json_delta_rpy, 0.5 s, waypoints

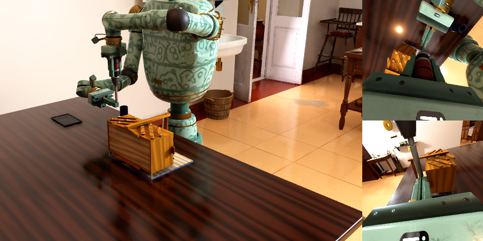R 444 57 176, -9 99 -13, 100 9 1, 1. L 443 67 318, 0 0 -100, -97 -26 0, 35. Base. Camera 1432 1478 757, -65 -67 -36, -72 70 1

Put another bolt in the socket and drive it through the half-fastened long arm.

{"right": {"position": {"x": 0.4, "y": -0.3, "z": 2.7}, "rotation": {"roll": 0.6, "pitch": 0.0, "yaw": 0.1}, "grip": 0.00}, "left": {"position": {"x": 0.5, "y": 0.3, "z": -1.8}, "rotation": {"roll": 0.3, "pitch": 0.0, "yaw": -0.1}, "grip": 0.23}, "base": {"forward": 0.0, "left": -0.6, "turn_left": 0.0}}
